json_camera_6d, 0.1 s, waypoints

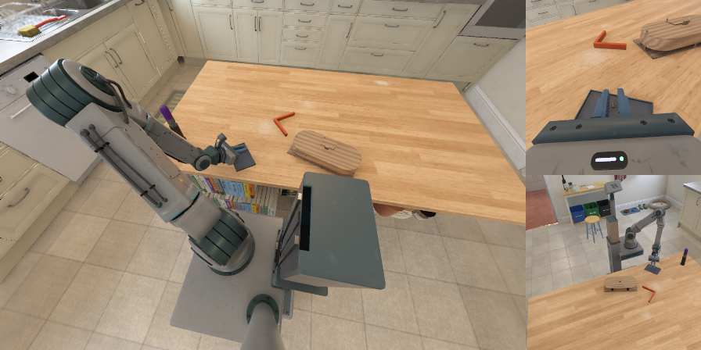R -91 -120 806, 65 -27 71, 69 61 -39, 15. Base. Head -80 58. Camera 668, 0 -53 -85
{"arm": {"position": [-0.091, -0.120, 0.806], "rotation": [0.329, -0.741, -0.586, 0.687, 0.613, -0.390], "gripper": 0.015}, "base": [0.000, 0.000, 0.000], "head": [-1.397, 1.014]}

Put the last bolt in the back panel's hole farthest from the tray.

{"arm": {"position": [-0.095, -0.109, 0.825], "rotation": [0.308, -0.746, -0.590, 0.712, 0.592, -0.377], "gripper": 0.015}, "base": [0.000, 0.000, -0.001], "head": [-1.395, 1.014]}
